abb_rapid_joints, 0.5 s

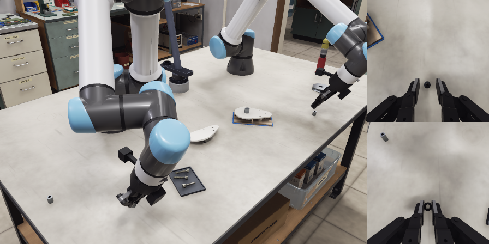R joints -35 27 100 101 107 -31, 507 -655 60, -50 -1 -87, 0 100 -1, 13. L joints 6 35 84 89 87 5, 591 212 62, -50 1 -87, 1 100 1, 32. Camera 1018 -997 628, -61 62 -50, 71 70 0
T_ROB_R: MoveAbsJ [-34.9,26.6,99.7,101.4,106.8,-31.0], vmax, fine, tool0;
T_ROB_R: g_MoveTo 13.4;
T_ROB_L: MoveAbsJ [6.3,34.9,84.4,89.5,86.8,5.4], vmax, fine, tool0;
T_ROB_L: g_MoveTo 32.0;

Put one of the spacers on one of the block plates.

T_ROB_R: MoveAbsJ [-25.0,21.5,105.6,99.3,102.3,-21.9], vmax, fine, tool0;
T_ROB_R: g_MoveTo 0.1;
T_ROB_L: MoveAbsJ [6.3,34.9,84.5,89.5,86.8,5.4], vmax, fine, tool0;
